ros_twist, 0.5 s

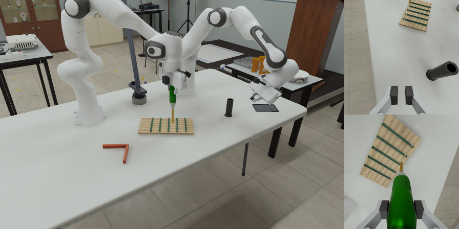R 447 -22 262, 1 -1 -100, 100 0 1, 36. L 629 397 173, -27 -73 -63, -96 29 7, 11. Camera 1429 -677 786, -73 48 -49, 55 83 0

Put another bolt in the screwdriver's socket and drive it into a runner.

right_twist: {linear: {x: -0.015, y: -0.028, z: -0.063}, angular: {x: 0.01, y: -0.01, z: 0.00}}
right_gripper: {position: 0.000}
left_twist: {linear: {x: -0.015, y: 0.234, z: -0.012}, angular: {x: 0.63, y: -0.18, z: 0.06}}
left_gripper: {position: 0.011}
